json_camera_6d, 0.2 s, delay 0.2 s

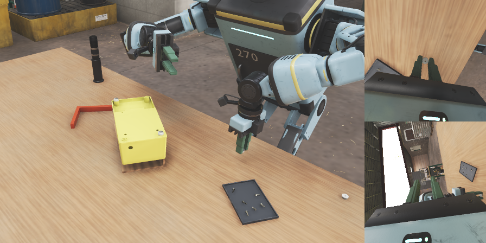R -25 -153 969, 33 55 -77, -7 83 56, 28. L 181 78 1074, -6 82 56, 71 -36 61, 16. Base. Camera 656, 0 -86 -51
{"right": {"position": [-0.025, -0.153, 0.969], "rotation": [-0.941, 0.131, -0.312, -0.070, 0.827, 0.558], "gripper": 0.028}, "left": {"position": [0.181, 0.078, 1.074], "rotation": [-0.704, -0.436, 0.561, 0.708, -0.361, 0.607], "gripper": 0.016}, "base": [0.000, 0.000, 0.000]}

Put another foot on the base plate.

{"right": {"position": [-0.025, -0.153, 0.969], "rotation": [-0.941, 0.131, -0.312, -0.070, 0.827, 0.558], "gripper": 0.028}, "left": {"position": [0.154, 0.030, 1.037], "rotation": [-0.637, -0.698, 0.327, 0.710, -0.365, 0.603], "gripper": 0.011}, "base": [0.000, 0.000, 0.000]}
